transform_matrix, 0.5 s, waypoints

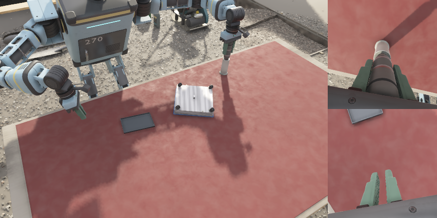R 520 -245 122, 11 24 -96, 96 -27 5, 13. L 434 594 147, 1 0 -100, 5 -100 0, 36. Base. Camera 1362 -310 909, -63 34 -70, 47 88 1
right matrix: 0.254 0.960 0.115 0.520 0.931 -0.275 0.239 -0.245 0.261 0.046 -0.964 0.122; gripper: 0.013
left matrix: 0.999 0.052 0.008 0.434 0.052 -0.999 -0.003 0.594 0.008 0.004 -1.000 0.147; gripper: 0.036
base: 0.000 0.000 0.000

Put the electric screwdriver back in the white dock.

right matrix: 0.254 0.960 0.115 0.520 0.931 -0.275 0.240 -0.245 0.262 0.046 -0.964 0.122
left matrix: 0.999 0.052 0.008 0.434 0.052 -0.999 -0.004 0.594 0.008 0.004 -1.000 0.143; gripper: 0.062
